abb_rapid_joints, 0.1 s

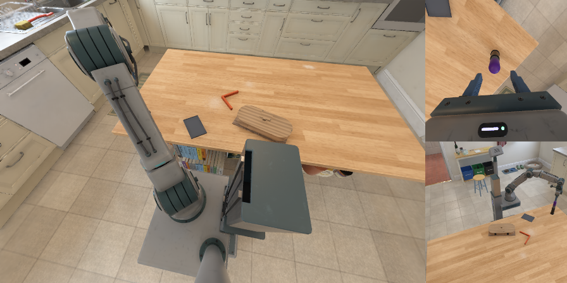R joints 50 37 1 65 0 78 0, 459 -461 241, 0 0 -100, 75 66 0, 64. Torso joints 431. Base. Head -80 58. Camera -65 82 668, 9 -52 -85, -99 -17 0
MoveAbsJ [49.5,36.9,0.6,65.4,-0.4,77.6,0.1], vmax, fine, tool0;
g_MoveTo 63.7;
Set_torso [430.8];
Set_base [0.0,0.0,0.0];
Set_head [-80.1,58.1];

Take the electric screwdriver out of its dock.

MoveAbsJ [49.6,36.8,0.5,67.3,-0.3,75.9,0.0], vmax, fine, tool0;
Set_base [0.3,0.0,0.0];
Set_head [-79.9,58.1];
